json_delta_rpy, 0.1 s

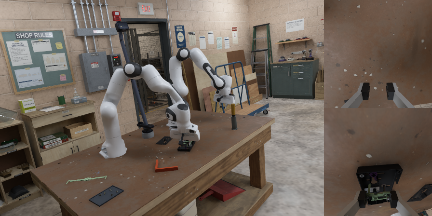R 477 -62 56, -22 18 -96, -89 -43 13, 38. L 352 622 134, -13 -21 -97, -99 -2 13, 29. Camera 1510 -1163 643, -73 66 -21, 69 72 -13

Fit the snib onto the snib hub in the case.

{"right": {"grip": 0.39}, "left": {"position": {"x": 8.8, "y": 20.2, "z": -4.7}, "rotation": {"roll": 1.5, "pitch": -0.7, "yaw": 1.0}}}
